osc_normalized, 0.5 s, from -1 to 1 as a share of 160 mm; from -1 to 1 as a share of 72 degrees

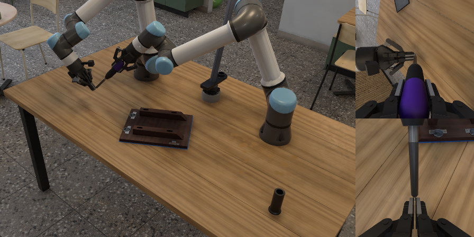R 466 -410 869, -29 50 -82, 86 50 0, 2. L 391 -286 996, 36 -57 -74, -37 64 -67, 31. Camera 1465 943 1866, -63 -50 -59, -64 77 4

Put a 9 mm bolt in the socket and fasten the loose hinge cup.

[-0.013, 0.001, 0.001, 0.000, 0.000, 0.000, 1.00, -0.002, -0.006, -0.002, 0.037, -0.054, -0.075, 0.50]
